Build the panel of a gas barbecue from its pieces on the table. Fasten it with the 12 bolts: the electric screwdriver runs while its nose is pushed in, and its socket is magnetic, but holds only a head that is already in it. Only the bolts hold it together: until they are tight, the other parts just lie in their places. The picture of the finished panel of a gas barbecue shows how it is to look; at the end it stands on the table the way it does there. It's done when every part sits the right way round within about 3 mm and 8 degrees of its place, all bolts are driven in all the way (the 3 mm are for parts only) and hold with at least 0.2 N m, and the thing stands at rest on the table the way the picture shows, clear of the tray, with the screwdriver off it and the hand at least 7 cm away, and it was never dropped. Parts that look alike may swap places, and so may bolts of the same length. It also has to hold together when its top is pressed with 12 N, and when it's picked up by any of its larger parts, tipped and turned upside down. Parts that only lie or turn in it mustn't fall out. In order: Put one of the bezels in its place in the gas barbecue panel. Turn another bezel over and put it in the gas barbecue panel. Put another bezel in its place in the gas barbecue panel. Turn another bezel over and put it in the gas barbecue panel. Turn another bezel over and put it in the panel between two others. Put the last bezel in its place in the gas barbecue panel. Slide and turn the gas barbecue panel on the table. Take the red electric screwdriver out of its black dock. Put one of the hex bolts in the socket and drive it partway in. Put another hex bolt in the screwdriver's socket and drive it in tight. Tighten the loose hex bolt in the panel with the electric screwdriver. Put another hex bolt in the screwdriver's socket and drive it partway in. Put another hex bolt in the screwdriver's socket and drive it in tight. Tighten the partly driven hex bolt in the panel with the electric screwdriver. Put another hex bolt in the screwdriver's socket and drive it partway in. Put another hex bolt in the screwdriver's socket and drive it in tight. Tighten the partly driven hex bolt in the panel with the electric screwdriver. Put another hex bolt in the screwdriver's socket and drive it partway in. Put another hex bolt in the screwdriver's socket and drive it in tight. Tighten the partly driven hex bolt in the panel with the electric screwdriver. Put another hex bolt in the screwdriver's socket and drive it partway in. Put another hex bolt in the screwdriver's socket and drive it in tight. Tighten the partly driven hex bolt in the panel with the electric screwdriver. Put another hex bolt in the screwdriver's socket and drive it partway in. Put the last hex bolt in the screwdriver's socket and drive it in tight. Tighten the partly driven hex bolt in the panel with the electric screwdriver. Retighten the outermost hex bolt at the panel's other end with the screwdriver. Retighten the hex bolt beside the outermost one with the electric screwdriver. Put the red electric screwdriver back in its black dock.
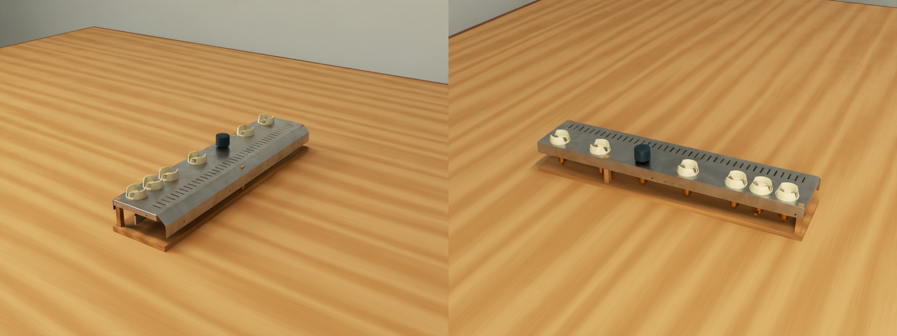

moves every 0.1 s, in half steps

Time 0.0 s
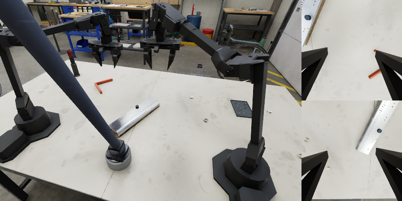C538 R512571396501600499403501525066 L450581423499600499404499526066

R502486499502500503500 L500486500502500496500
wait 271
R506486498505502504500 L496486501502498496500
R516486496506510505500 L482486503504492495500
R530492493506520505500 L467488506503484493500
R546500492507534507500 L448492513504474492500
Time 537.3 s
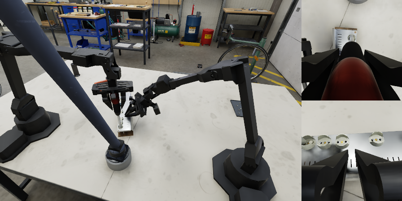C538 R471632391429569491489502599009 L467604370504600496400503491034

hold
hold
hold
hold
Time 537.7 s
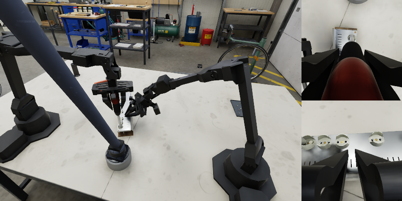C538 R471632391429569491489502599009 L467604370504600496400503491034

hold
hold
hold
hold
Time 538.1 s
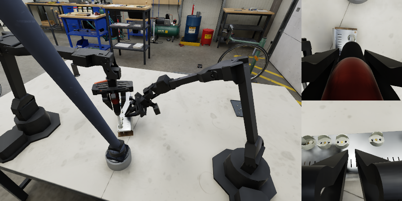C538 R471632391429569491489502599009 L467604370504600496400503491034

hold
hold
L503488500
L503492500500500497500
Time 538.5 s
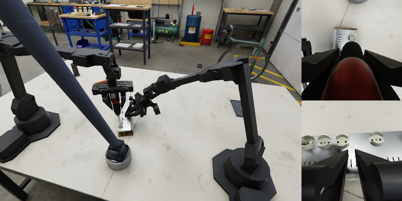C538 R471632391429569491489502599009 L467604370504600496400503491034

L503498500500500500500
L501508502501500502500
L501518502501500504500
L500518503
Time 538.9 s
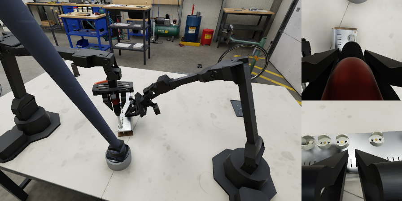C538 R471632391429569491489502599009 L467605370503600496400503491034

hold
hold
hold
hold
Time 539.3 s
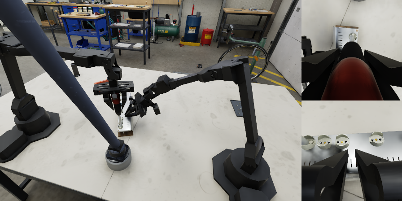C538 R471632391429569491489502599009 L468605371504600496401503490034

L497504492500502503500
L499480496499502496500
L500460497499502491500
L500448497
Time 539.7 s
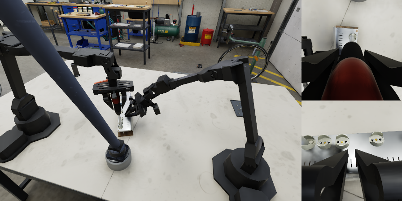C538 R471632391429569491489502599009 L468604371504600496401504490034

L499444496
L502436496
L502434496
L502434496499500488500
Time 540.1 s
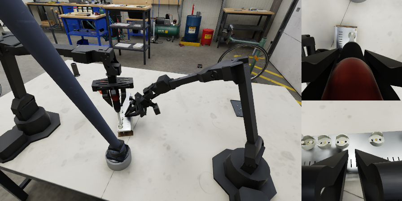C538 R471632391429569491489502599009 L467600371503600496400503491034

L500440497
hold
hold
hold
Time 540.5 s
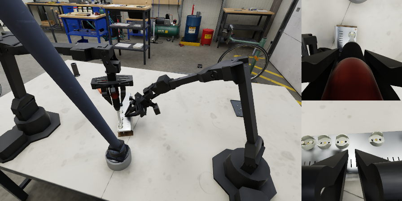C538 R471632391429569491489502599009 L467598371504600496401503491034

hold
hold
hold
hold
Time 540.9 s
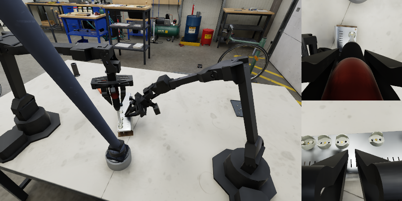C538 R471632391429569491489502599009 L467598371504600496401503491034

hold
hold
hold
hold
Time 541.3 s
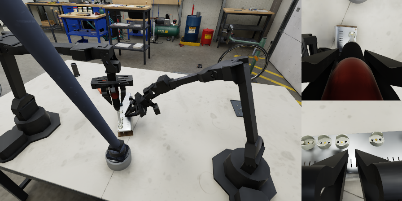C538 R471632391429569491489502599009 L467598371504600496401503491034

hold
hold
hold
hold
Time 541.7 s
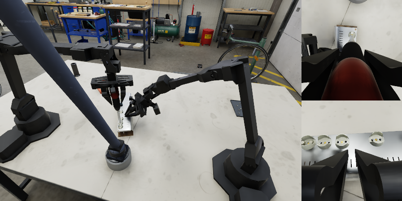C538 R471632391429569491489502599009 L467598371504600496401503491034

hold
hold
hold
hold
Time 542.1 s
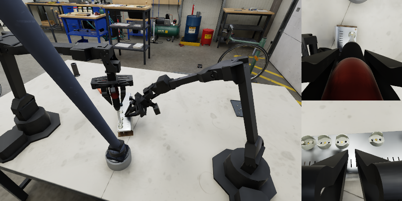C538 R471632391429569491489502599009 L467598371504600496401503491034

hold
hold
hold
hold
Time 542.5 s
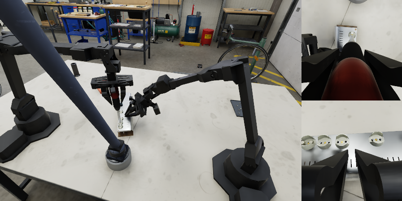C538 R471632391429569491489502599009 L467598371504600496401503491034

hold
hold
hold
hold
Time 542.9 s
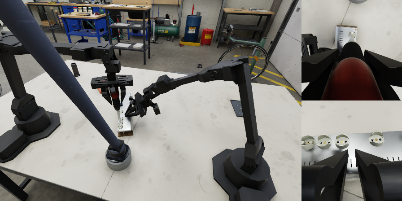C538 R471632391429569491489502599009 L467598371504600496401503491034

hold
hold
hold
hold
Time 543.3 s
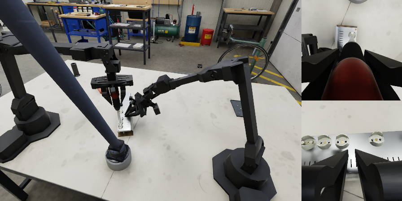C538 R471632391429569491489502599009 L467598371504600496401503491034

hold
hold
hold
hold
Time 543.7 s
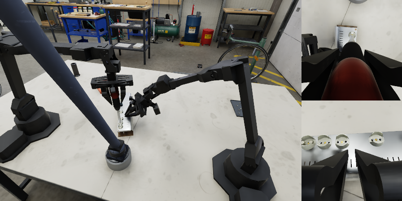C538 R471632391429569491489502599009 L467598371504600496401503491034

hold
hold
hold
hold
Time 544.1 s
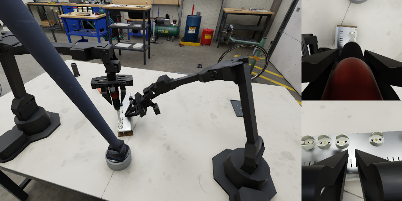C538 R471632391429569491489502599009 L467597371504600496401503491034

hold
hold
hold
hold
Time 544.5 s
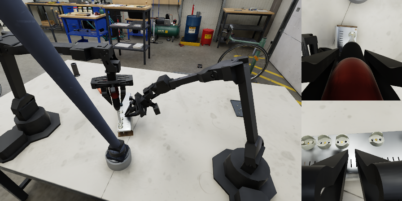C538 R471632391429569491489502599009 L467597371504600496401503491034

L500462497
hold
hold
hold
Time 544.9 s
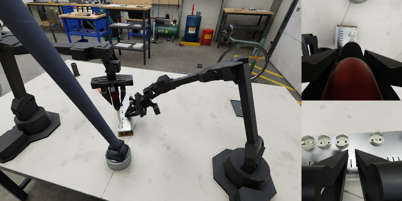C538 R471632391429569491489502599009 L467597371504600496401504491034

hold
hold
L499466496
L498474494496502491500
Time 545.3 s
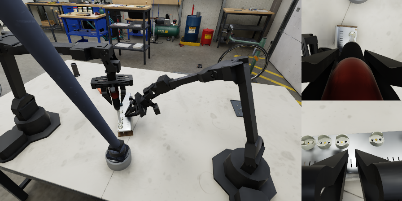C538 R471632391429569491489502599009 L467597371504600496401504490034

L497482492
L497486492
L499484496
L500480497499502491500
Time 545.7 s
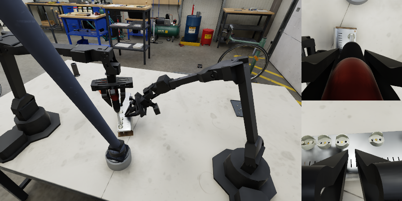C538 R471632391429569491489502599009 L467600370504600495400503491034

hold
L500474497
L500474497
hold
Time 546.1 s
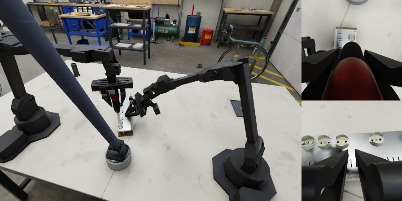C538 R471632391429569491489502599009 L467600370504600495400504491034

hold
hold
hold
hold
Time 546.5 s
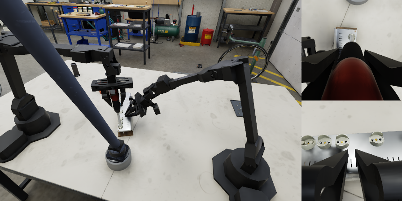C538 R471632391429569491489502599009 L467600370504600495400504491034

hold
hold
hold
hold
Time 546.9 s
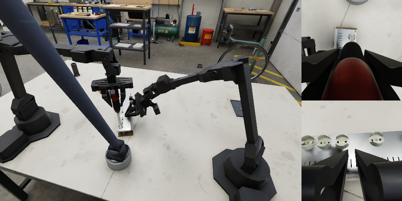C538 R471632391429569491489502599009 L467600370504600495400504491034

hold
hold
hold
hold
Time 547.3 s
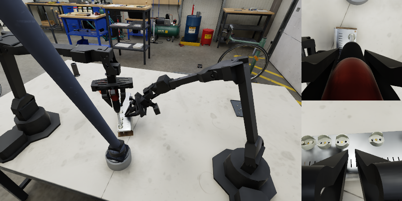C538 R471632391429569491489502599009 L467600370504600495400504491034

hold
hold
hold
hold
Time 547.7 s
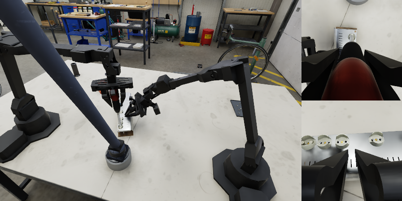C538 R471632391429569491489502599009 L467600370504600495400504491034

hold
hold
hold
hold
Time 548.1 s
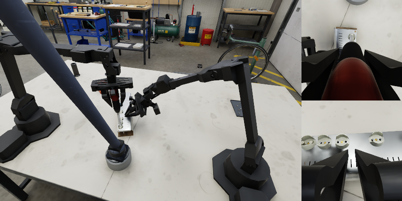C538 R471632391429569491489502599009 L467600370504600495400504491034

hold
hold
hold
hold
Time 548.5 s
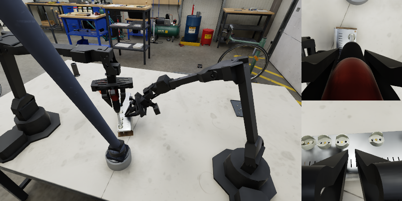C538 R471632391429569491489502599009 L467600370504600495400504491034

hold
hold
L500478497
L500486497
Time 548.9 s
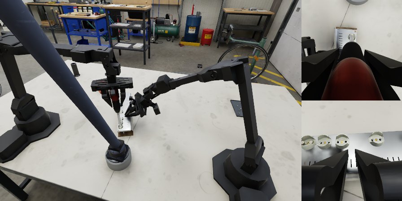C538 R471632391429569491489502599009 L467600370504600495400504491034

L499492496
L499490496
hold
L502478496
